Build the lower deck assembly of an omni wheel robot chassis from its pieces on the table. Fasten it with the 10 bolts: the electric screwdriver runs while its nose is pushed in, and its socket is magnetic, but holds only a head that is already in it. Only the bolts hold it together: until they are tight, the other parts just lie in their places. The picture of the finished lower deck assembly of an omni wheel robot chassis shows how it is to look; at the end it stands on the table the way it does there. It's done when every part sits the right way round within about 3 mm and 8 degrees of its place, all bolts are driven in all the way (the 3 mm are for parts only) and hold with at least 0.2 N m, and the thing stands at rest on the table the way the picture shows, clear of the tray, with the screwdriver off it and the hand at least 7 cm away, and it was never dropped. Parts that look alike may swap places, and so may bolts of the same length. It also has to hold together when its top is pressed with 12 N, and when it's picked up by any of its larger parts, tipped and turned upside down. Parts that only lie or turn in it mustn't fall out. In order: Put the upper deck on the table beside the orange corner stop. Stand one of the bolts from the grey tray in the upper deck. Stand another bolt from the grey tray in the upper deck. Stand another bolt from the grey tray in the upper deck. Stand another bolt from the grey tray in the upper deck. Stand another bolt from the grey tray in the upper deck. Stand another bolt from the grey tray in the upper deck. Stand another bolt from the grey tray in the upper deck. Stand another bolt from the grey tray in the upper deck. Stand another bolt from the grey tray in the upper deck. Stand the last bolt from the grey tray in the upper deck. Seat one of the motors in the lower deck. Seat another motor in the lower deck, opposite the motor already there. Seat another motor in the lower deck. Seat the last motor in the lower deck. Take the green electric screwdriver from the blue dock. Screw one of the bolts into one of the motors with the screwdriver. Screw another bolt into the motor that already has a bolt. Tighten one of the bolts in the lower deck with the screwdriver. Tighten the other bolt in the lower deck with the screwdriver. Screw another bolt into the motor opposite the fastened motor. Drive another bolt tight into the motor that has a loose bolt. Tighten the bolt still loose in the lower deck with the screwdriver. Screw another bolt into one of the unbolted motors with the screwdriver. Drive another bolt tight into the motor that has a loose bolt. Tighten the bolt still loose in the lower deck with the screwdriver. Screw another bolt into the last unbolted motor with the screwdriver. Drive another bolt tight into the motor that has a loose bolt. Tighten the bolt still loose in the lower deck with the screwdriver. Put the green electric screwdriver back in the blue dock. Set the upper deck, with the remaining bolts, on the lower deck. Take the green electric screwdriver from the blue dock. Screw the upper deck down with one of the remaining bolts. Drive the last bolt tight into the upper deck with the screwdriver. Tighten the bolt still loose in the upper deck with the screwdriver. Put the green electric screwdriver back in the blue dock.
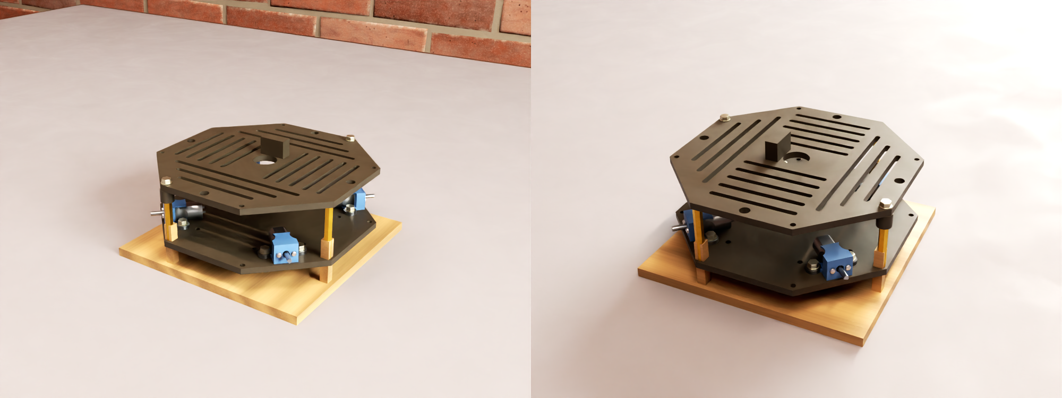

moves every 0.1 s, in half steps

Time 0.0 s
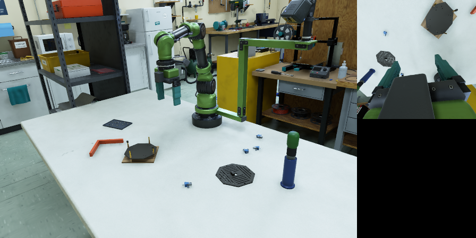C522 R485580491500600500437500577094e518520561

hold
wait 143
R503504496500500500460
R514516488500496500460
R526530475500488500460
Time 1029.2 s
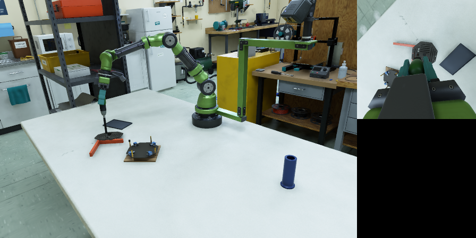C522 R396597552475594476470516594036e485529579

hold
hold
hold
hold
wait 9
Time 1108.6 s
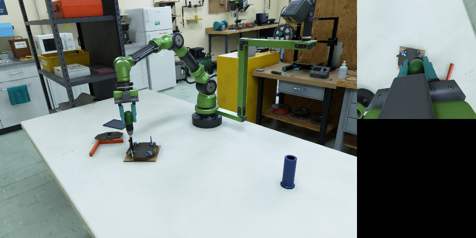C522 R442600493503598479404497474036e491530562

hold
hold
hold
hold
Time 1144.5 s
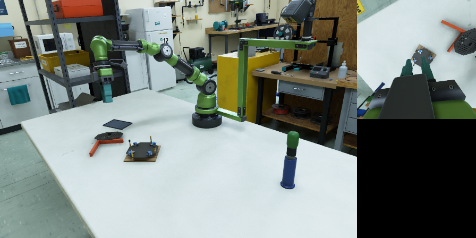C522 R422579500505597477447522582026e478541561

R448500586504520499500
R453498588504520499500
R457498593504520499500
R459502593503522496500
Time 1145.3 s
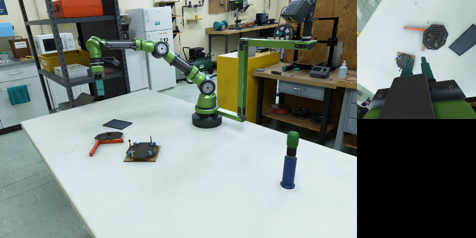C522 R403582539502598481475519595026e473540578

R477570563502522498500
R483586546502522498500
R491596533504520499500
R496602526504520499500
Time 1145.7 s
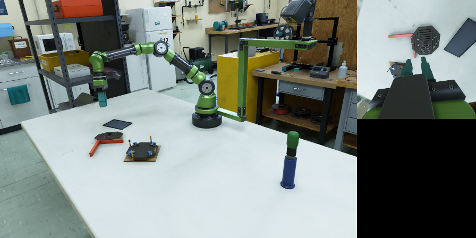C522 R400600550501599483491517598026e473540585

R496600526502518498500
R495598523e483520522
R495594523500504500500
R496586518
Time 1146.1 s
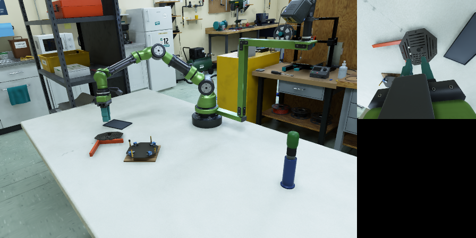C522 R399624555500599484500516599026e469544589

R496576516
R499560510
R499544506
R500524502
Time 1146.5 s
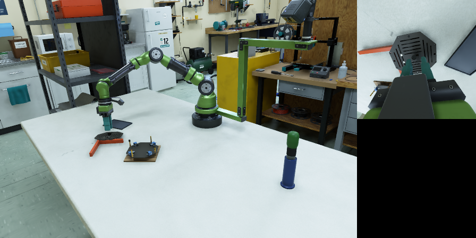C522 R398635557500599484500516599026e466548590

hold
hold
hold
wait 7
R500508500
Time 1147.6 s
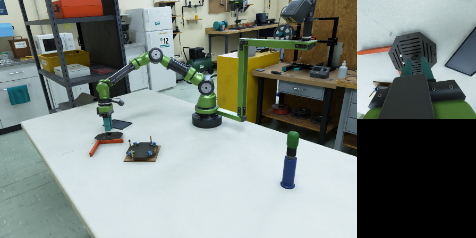C522 R398636557500599484499516599026e466549590

R500522498
R500534498
R500528498
R500514500
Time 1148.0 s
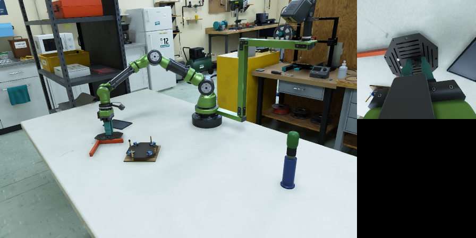C522 R398642557500599484499516599026e464551590

hold
hold
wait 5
R500500500500498498474
hold
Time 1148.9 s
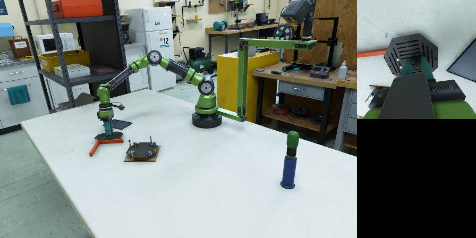C522 R398642557501599484499516599026e464552590

R500500500500500500500
hold
hold
hold
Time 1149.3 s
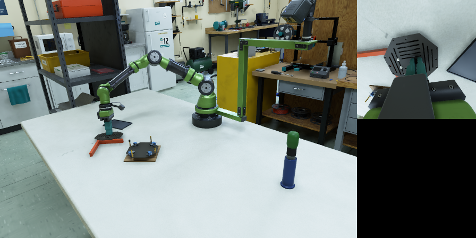C522 R398642557501599484499516599007e464552590

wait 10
R502498500
R503482494500494500500
R506462485502486502500
R520458458503470505500
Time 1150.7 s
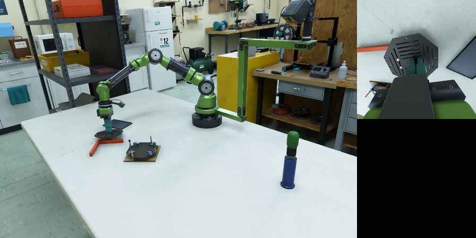C522 R399638556501599484494516599007e465550589

R536466430505454507500
R544474415505446507500
R549478412505444507500
R554480415505442507500
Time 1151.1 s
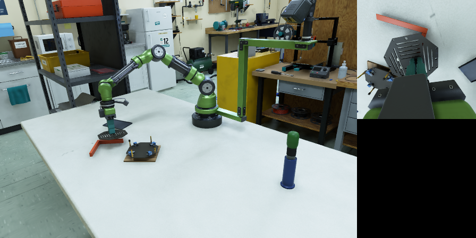C522 R409632537501599489453510588007e469544581

R558480419505442507500e518484472
R561478424505444505500
R563476426506444503500
R565478428506442503500
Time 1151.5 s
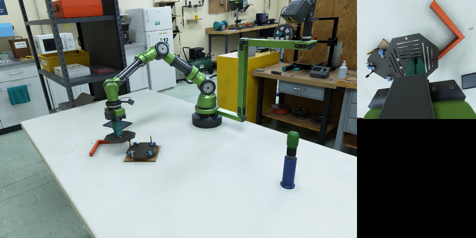C522 R422627520501600494420504560007e473541575

R569480429506442503500
R572480433506444503500
R573480438506446503500
R568484445504454501500
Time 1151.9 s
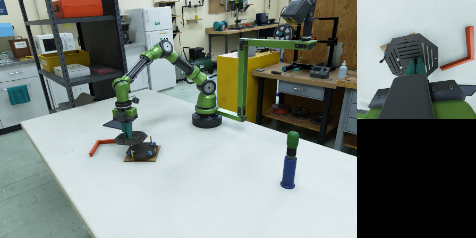C522 R437623506500600498403500522007e478538567

R559490454504464501500
R541502467502480500500
R525516481
R511516493
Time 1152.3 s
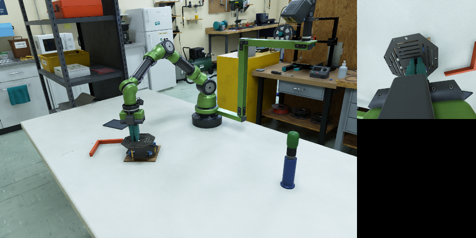C522 R445624499500600500400500510007e480538563

hold
hold
hold
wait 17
R501502504500498500500
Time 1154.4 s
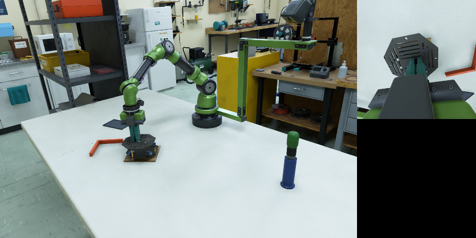C522 R445624500500600500401500510007e480538563

R501508520
R502514541502498500500
R506514545e511482520
R504510529502500498500
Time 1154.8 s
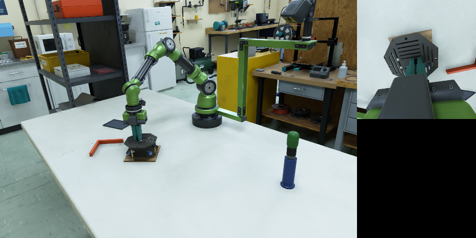C522 R446627507500600501400500509007e481535567

R500504512
hold
hold
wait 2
R500506500
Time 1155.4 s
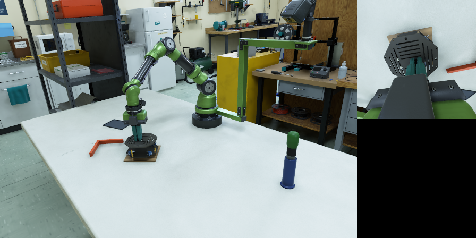C522 R446627508501600501400500509007e481535567

R500514500
R500516500e501502492
hold
R500502500
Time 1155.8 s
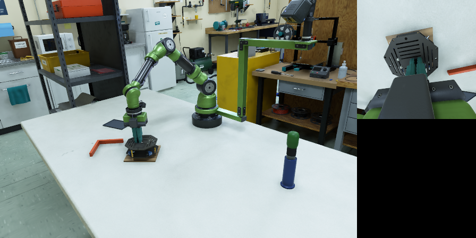C522 R446630508501600501400501509007e481536566

hold
hold
R500500500500500500521
hold
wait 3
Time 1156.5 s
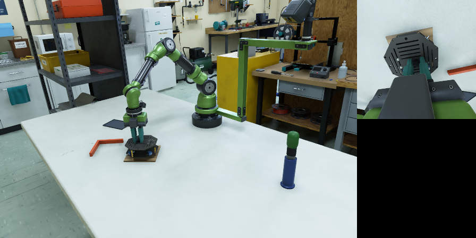C522 R446630508500600501400500509027e481535566

hold
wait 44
R505488495
R510468487500500500532
R525460465498498500500
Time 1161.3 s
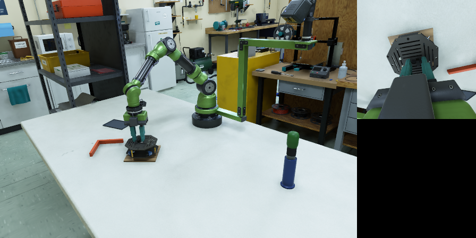C522 R447627506500600501400500509028e483534566

R541466439494494497500
R553470423492492497500
R558472419492492497500
R562472420492492497500
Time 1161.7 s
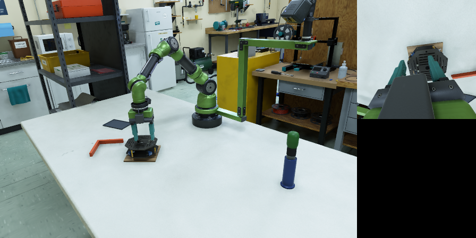C522 R457620491502600496400502504060e486534560

R565476422490490497500
R569476425490490497500
R573476429490492499500
R578476432490492499500
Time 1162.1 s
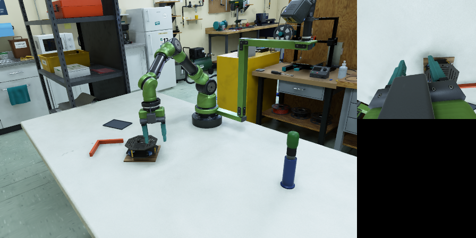C522 R472614475505599490400504497060e489536552

R580474434490492499500e518506472
R582474437492492497500
R581474439490490497500
R585476443490490499500
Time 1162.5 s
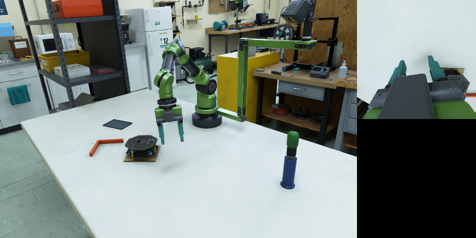C522 R489609461507598484401505490060e494537546

R588476448490492499500
R592476452490492499500
R591478454490492499500
R593478458490492499500
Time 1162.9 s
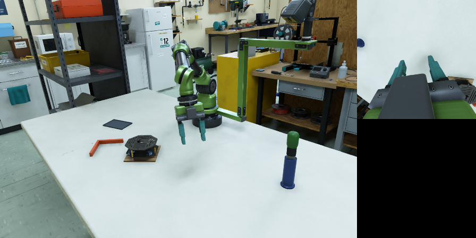C522 R509604450509597478401505484060e501538540

R596476465490492499500
R599476470490490499500
R601478472490490499500
R601480474490492499500
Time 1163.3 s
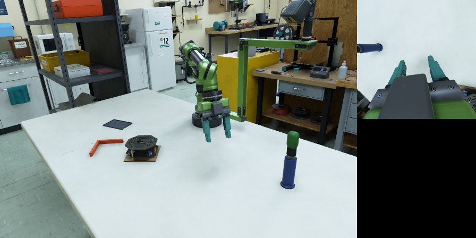C522 R527599443511595472403505477060e510538535

R600478478490492499500
R597478483490492499500e536506485
R598482490490492499500
R598482494490492501500
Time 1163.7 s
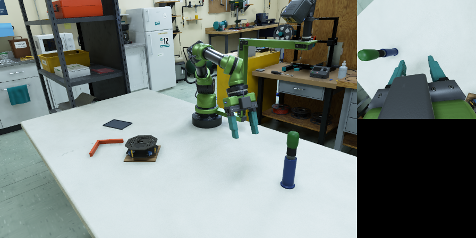C522 R551595438514593466404503471060e518539532

R597478498490492501500
R597478498490492499500
R601480498490492499500
R595484499
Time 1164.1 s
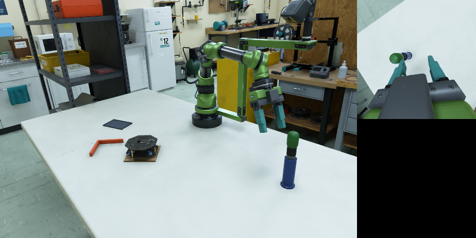C522 R573590438516590460406501465060e529539530

R585488500
R565498499
R540512500
R520516501
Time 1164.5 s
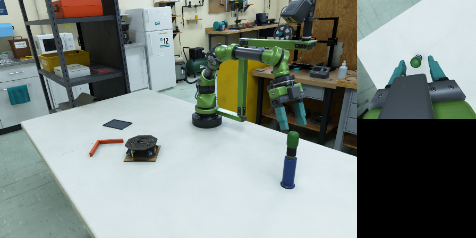C522 R587590437516590460406500465060e538543527

hold
hold
hold
hold
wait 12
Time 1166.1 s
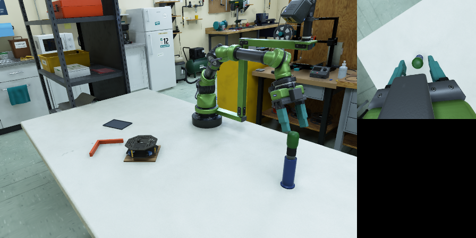C522 R588591438516590459407500464060e538543527

R500506498
R501534494500500502500e491512489
R503572490
R505584491e485526478
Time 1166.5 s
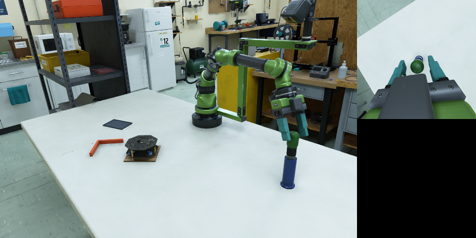C522 R588601436515590460407500464060e537546525

R503556494498500500500
R502520498
R500502500
hold
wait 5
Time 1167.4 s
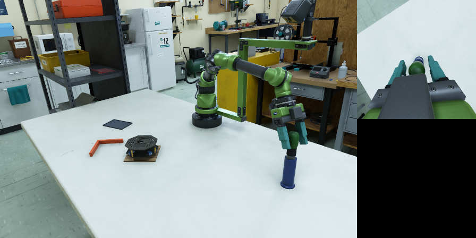C522 R589606436515590459407499464060e536548523

R500500500500500500460
R500500500500500500460
R500500500500500500460
R500500500500500500460
R500500500500500500460
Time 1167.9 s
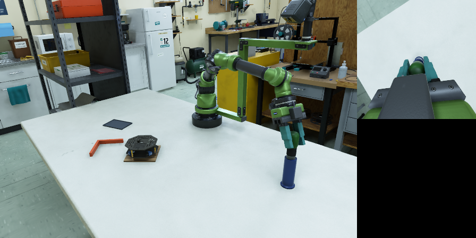C522 R589605436515590459407499464038e536548523

hold
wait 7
R500486500
R500468500
R500446500
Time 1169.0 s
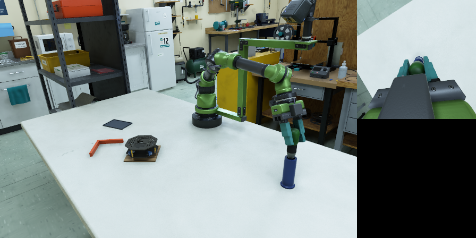C522 R589601436515590459407499464038e536547524

R500434500
R502432502
R502438500
R500450500
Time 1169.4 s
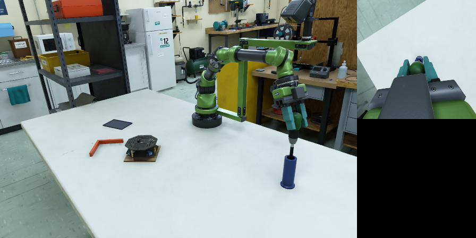C522 R589588436515590459407500464038e539545525

R500464500
R495478505
R492490515
R491496519
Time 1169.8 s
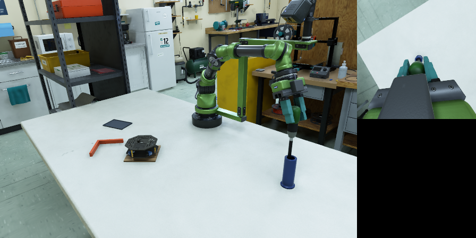C522 R588584438515590458407499464038e539543527

R493498519
R493502521
R491502521
R491502521
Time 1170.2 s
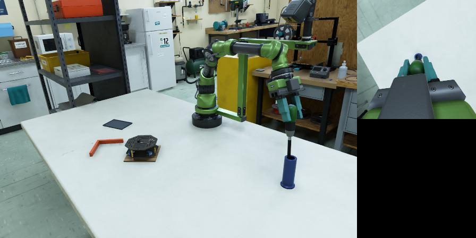C522 R587584441516589457407499464036e535539530

R491502521
R491502521
R491502519
R494502515
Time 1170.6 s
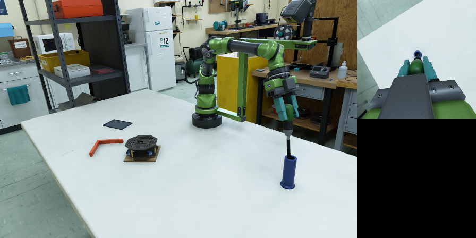C522 R585584445516589457407499464036e532535534

hold
hold
hold
hold
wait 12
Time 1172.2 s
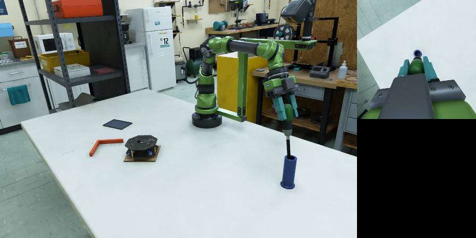C522 R585585445516589457407500464036e532535534

R497490504
R497466506
R497446508
R499452508
